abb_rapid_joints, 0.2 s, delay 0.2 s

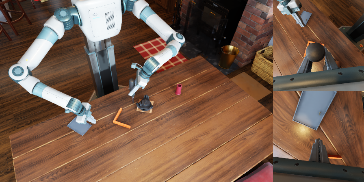R joints 59 58 -91 99 85 -56 -11, 518 -316 63, -3 31 -95, -73 64 23, 2. L joints 66 22 -71 94 91 -82 -53, 551 -37 249, -24 -43 -87, -87 50 0, 37. Torso joints 833. Base. Camera 1318 -409 1220, -58 31 -75, 49 87 -2
T_ROB_R: MoveAbsJ [59.3,58.5,-91.1,99.2,85.2,-55.6,-10.9], vmax, fine, tool0;
T_ROB_R: g_MoveTo 1.7;
T_ROB_L: MoveAbsJ [65.6,21.7,-70.9,93.9,91.1,-82.1,-53.0], vmax, fine, tool0;
T_ROB_L: g_MoveTo 36.8;
Set_torso [832.9];
Set_base [0.0,0.0,0.0];

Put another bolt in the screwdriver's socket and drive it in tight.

T_ROB_R: MoveAbsJ [55.4,56.0,-85.9,94.3,101.7,-51.4,9.9], vmax, fine, tool0;
T_ROB_R: g_MoveTo 0.0;
T_ROB_L: MoveAbsJ [65.7,21.7,-70.9,94.0,91.2,-82.1,-53.0], vmax, fine, tool0;
T_ROB_L: g_MoveTo 0.0;
Set_base [0.0,-0.1,0.0];
